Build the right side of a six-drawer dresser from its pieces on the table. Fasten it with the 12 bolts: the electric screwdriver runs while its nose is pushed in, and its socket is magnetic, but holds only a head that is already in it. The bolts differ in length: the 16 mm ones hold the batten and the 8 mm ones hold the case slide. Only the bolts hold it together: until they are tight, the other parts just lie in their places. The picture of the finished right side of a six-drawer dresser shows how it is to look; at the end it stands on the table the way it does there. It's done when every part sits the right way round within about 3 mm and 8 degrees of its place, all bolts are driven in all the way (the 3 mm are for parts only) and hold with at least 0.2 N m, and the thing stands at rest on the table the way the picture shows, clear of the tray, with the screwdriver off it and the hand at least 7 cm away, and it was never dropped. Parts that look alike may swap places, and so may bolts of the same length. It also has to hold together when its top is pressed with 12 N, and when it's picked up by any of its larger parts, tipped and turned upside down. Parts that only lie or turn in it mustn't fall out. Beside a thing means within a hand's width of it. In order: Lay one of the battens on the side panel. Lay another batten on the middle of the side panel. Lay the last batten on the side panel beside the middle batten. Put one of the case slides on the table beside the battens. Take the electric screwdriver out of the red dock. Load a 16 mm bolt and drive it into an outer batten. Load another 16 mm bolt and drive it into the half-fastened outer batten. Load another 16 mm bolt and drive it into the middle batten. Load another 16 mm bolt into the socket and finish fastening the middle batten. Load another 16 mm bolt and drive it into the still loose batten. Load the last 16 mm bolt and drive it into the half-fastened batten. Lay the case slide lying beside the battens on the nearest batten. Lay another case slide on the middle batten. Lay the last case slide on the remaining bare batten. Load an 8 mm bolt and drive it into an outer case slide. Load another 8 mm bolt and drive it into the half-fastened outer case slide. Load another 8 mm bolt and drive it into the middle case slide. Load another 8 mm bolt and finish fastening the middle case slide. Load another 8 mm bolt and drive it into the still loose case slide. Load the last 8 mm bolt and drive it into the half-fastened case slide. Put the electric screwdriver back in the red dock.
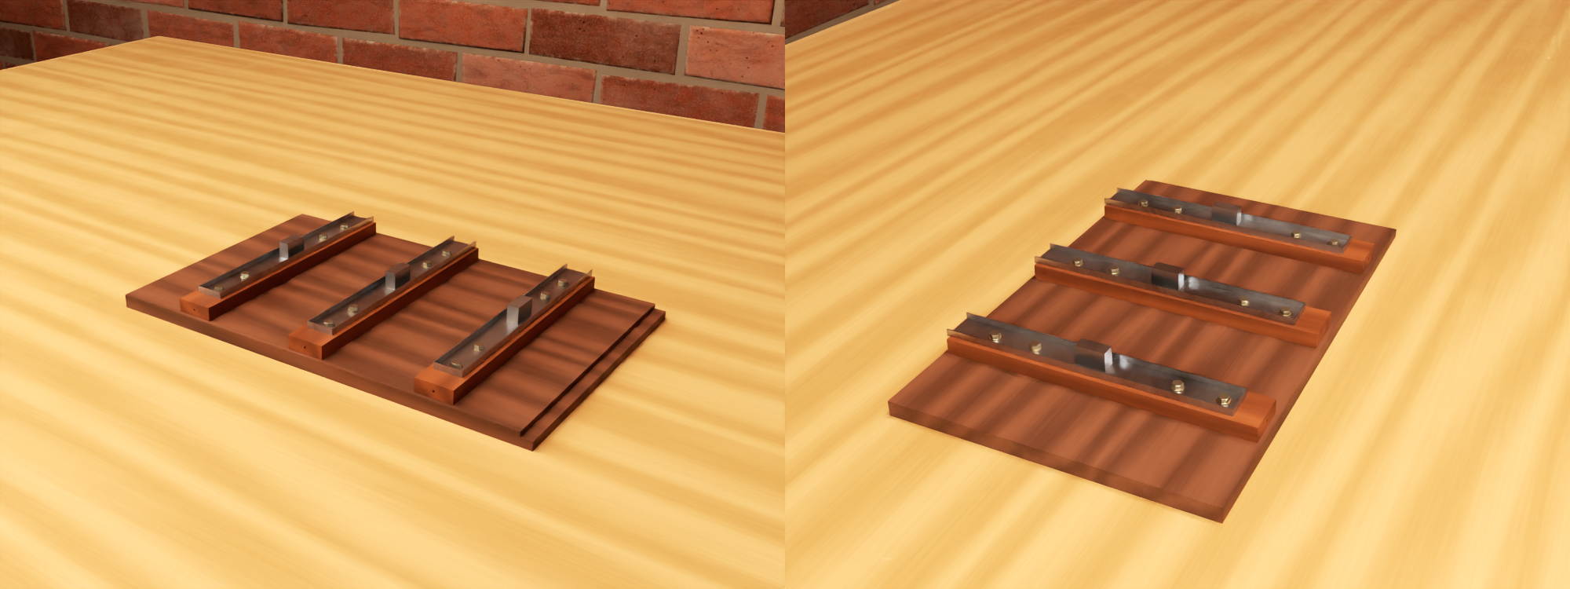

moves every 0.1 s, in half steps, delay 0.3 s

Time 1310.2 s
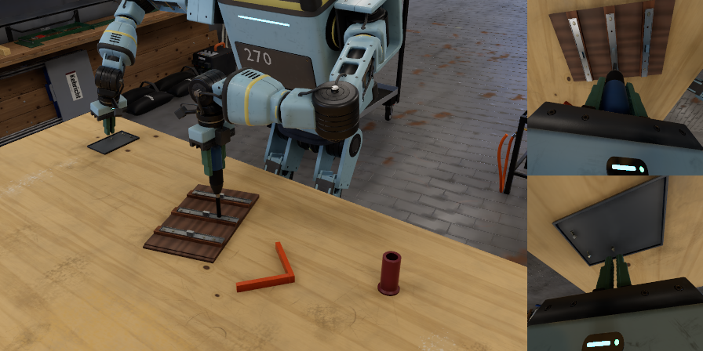C530 R364703684480596520430500429007e399596723 L467670553499600499563501578035e537616518

hold
hold
hold
hold
hold
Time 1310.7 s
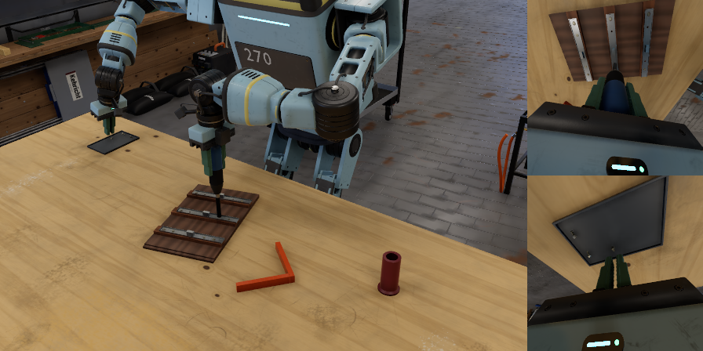C530 R364703684480596520430500429007e399596723 L467670553499600499563501578035e537616518

hold
hold
hold
hold
hold
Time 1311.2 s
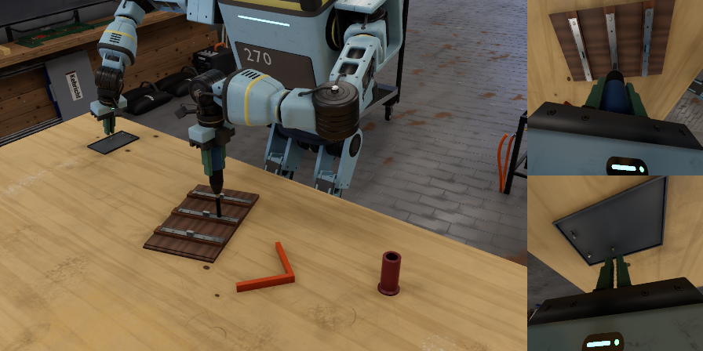C530 R364703684480596520430500429007e399596723 L467670553499600499563501578035e537616518

L500502502
L498502500
L498504500
hold
L500506502
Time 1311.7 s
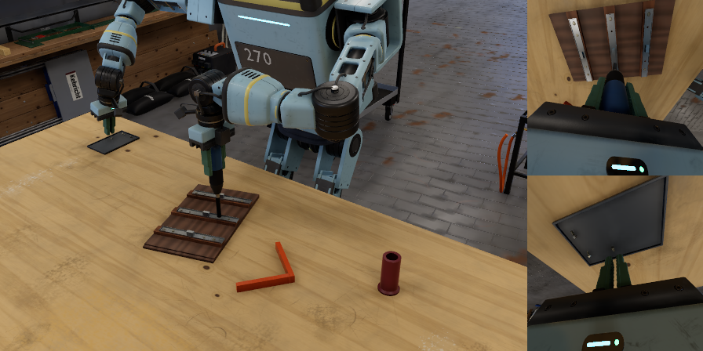C530 R364703684480596520430500429007e399596723 L467670553500600500563501578035e536616518

L500506500
L500506500
hold
hold
hold
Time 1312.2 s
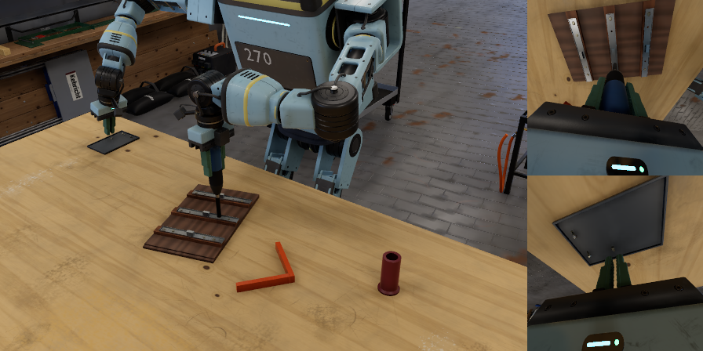C530 R364703684480596520430500429007e399596723 L467670553500600500563500578035e536616519

hold
hold
hold
hold
hold
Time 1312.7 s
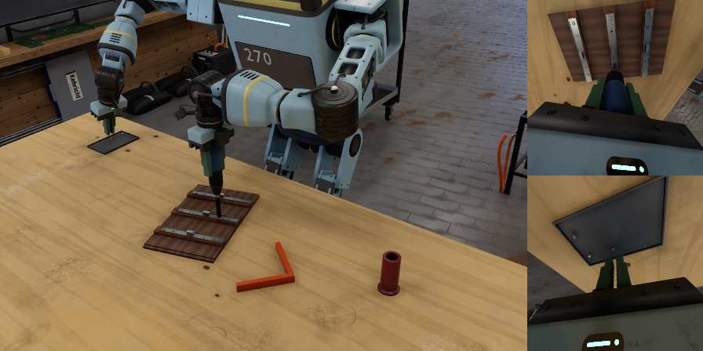C530 R364703684480596520430500429007e399596723 L467670553500600500563500578035e536616519

L500508500
hold
hold
hold
hold
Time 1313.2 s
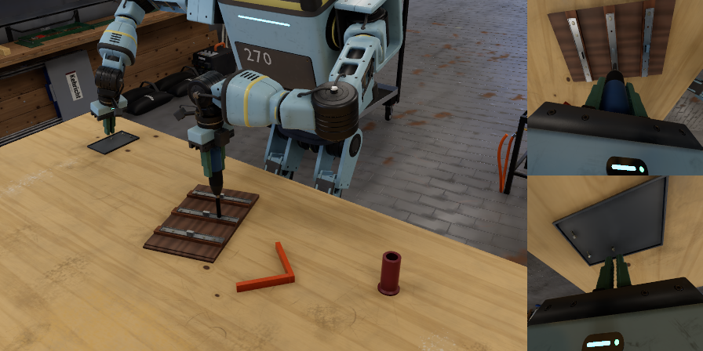C530 R364703684480596520430500429007e399596723 L467670553500600500563500578035e536616519

hold
L500506502
hold
L500508500
hold
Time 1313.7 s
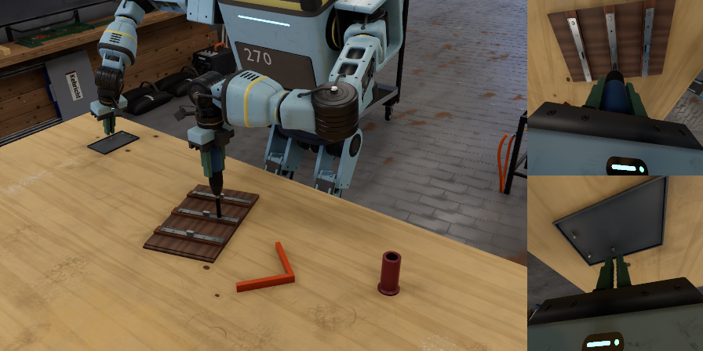C530 R364703684480596520430500429007e399596723 L467671553500600500563500578035e536616519

hold
hold
hold
L500508502
hold
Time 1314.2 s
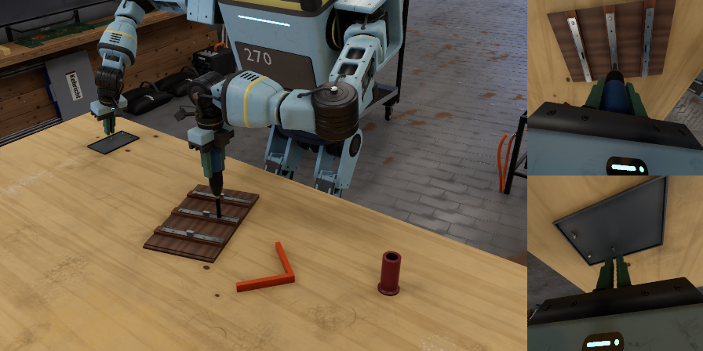C530 R364703684480596520430500429007e399596723 L467671553500600500563500578035e536616519

hold
hold
hold
hold
L500508500
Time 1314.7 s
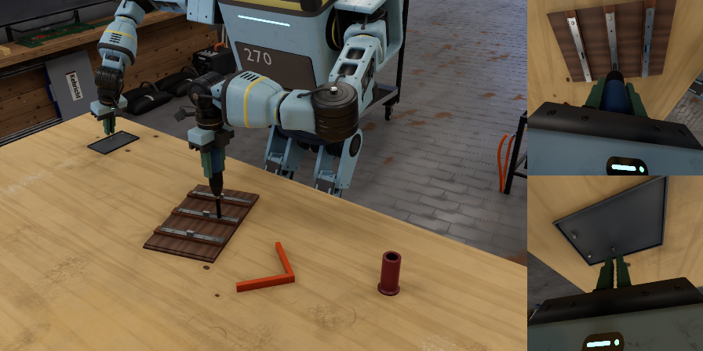C530 R364703684480596520430500429007e399596723 L467671553500600500563500578035e536616519

hold
hold
hold
hold
hold
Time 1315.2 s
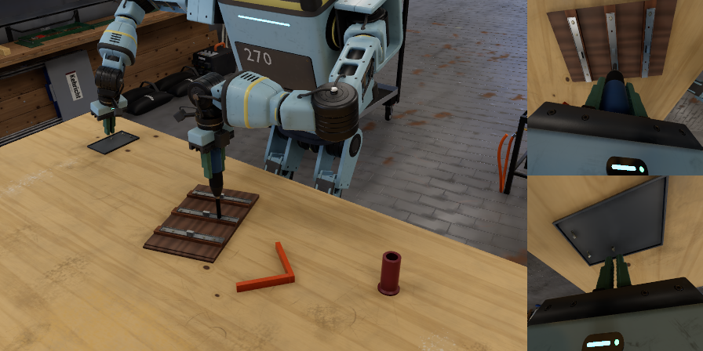C530 R364703684480596520430500429007e399596723 L467671553500600500562500578035e536617519

hold
hold
hold
hold
hold
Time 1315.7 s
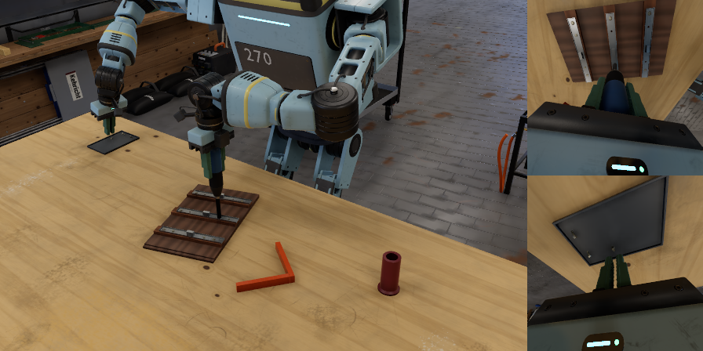C530 R364703684480596520430500429007e399596723 L467671553500600500563500578035e536617519

hold
hold
hold
hold
hold
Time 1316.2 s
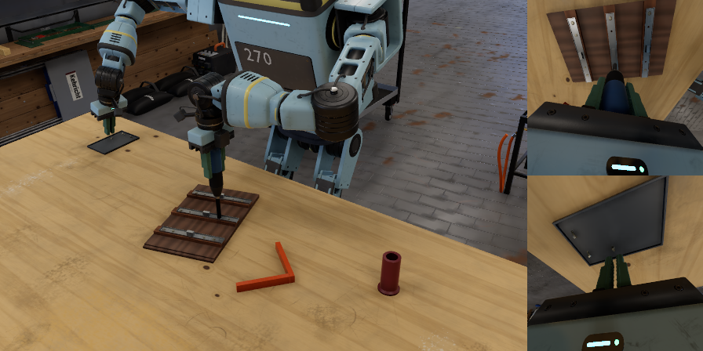C530 R364703684480596520430500429007e399596723 L467671553500600500563500578035e536617519

hold
hold
hold
hold
hold
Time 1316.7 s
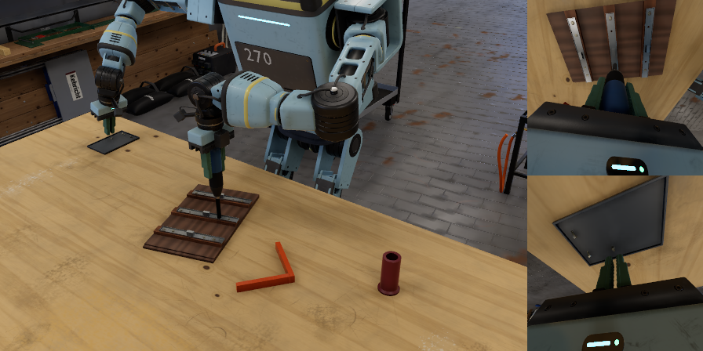C530 R364703684480596520430500429007e399596723 L467671553500600500563500578035e536617519

hold
hold
hold
hold
hold
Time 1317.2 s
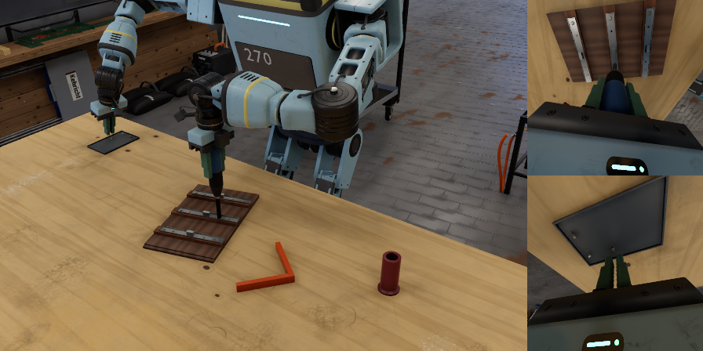C530 R364703684480596520430500429007e399596723 L467671553500600500563500578035e536617519

hold
hold
hold
hold
R500502500
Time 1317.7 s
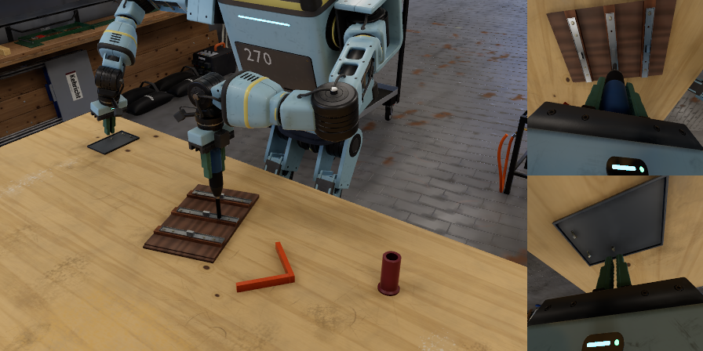C530 R364703684480596520430500429007e399596723 L467671553500600500563500578035e536617519

R500504498500498500500
R500508498500494500500
R500508498500494500500
R500508498500496500500
R500508498500496500500
